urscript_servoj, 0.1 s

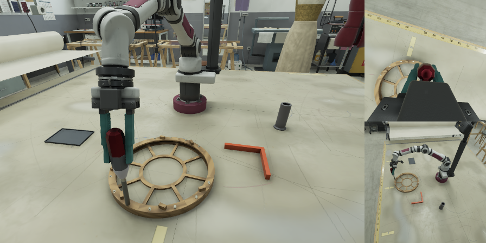R joints 6 52 55 -10 61 -37, 615 -49 170, 36 4 -93, 19 -98 3, 32. Camera 882 136 418, -85 -17 -49, -19 98 -1
servoj([0.1130, 0.9095, 0.9634, -0.1796, 1.0659, -0.6427])
rq_move(154)

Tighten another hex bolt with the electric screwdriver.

servoj([0.0450, 0.8658, 1.0505, -0.3020, 0.9767, -0.4940])
rq_move(253)
